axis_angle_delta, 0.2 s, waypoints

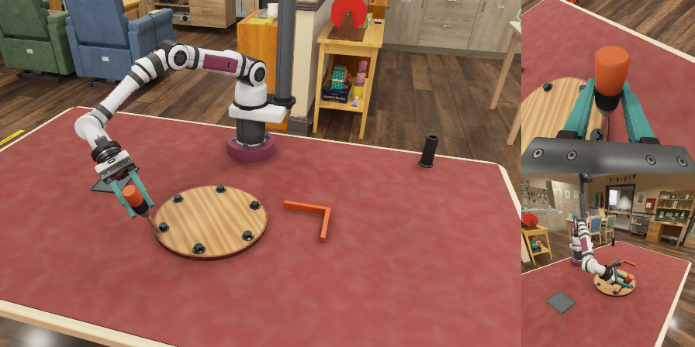R 568 -96 140, 43 71 -56, 67 -66 -33, 34. Camera 1225 368 724, -81 -22 -54, -27 96 1

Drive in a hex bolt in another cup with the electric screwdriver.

position: 0.1 0.0 0.7; rotation: 0.27 -0.96 0.00 0.5; gripper: 2.5
